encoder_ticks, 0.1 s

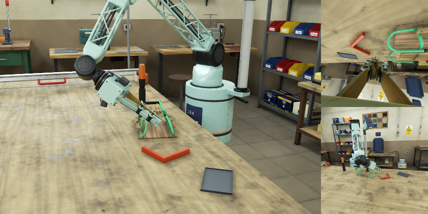R joints -6 50 95 46 77 30, 697 311 111, -49 66 -57, -80 -60 0, 6. Torso joints 9. Base. Camera 1497 1235 547, -64 -71 -30, -75 66 1
1981,2617,3123,2576,2925,2392,6,9,0,0,2048

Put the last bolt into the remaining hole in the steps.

2033,2658,3096,2567,3040,2351,0,9,0,0,2048
